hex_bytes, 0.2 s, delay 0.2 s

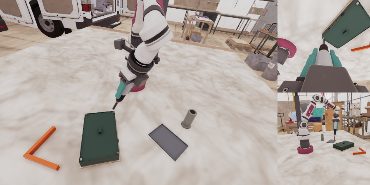R -28 292 360, -30 92 27, -69 0 -73, 34. Camera 1258, 6 62 78, 99 -10 0

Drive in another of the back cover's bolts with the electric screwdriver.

800800800800800800FFD
